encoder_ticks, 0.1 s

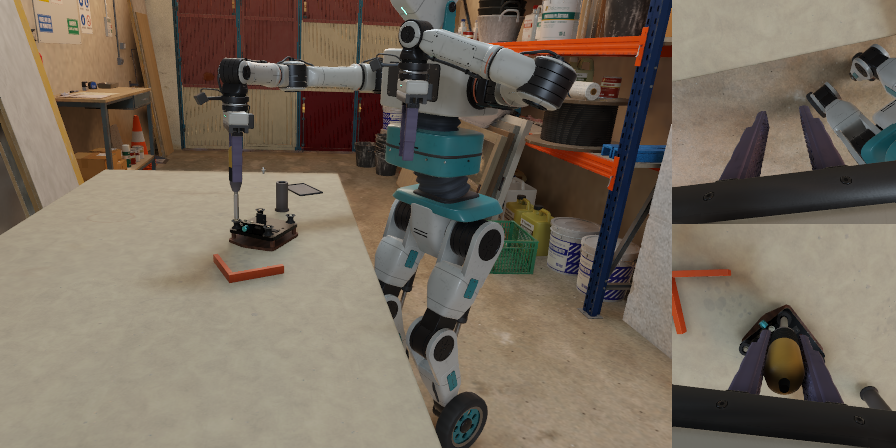R joints 89 13 -84 49 85 -93 -128, 613 -129 184, 2 0 -100, -28 -96 -1, 34. L joints 96 53 -73 128 -73 105 45, 330 200 279, 0 0 -100, -54 -84 0, 40. Torso joints 362. Base. Camera 1126 1052 491, -55 -77 -32, -82 57 4
3063,2194,1090,2609,3019,991,596,34,3143,2652,1218,3504,1217,3240,2558,40,362,0,0,2048

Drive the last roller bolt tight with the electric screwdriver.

3055,2194,1087,2610,3016,995,596,24,3143,2651,1218,3502,1217,3240,2558,40,362,0,0,2048
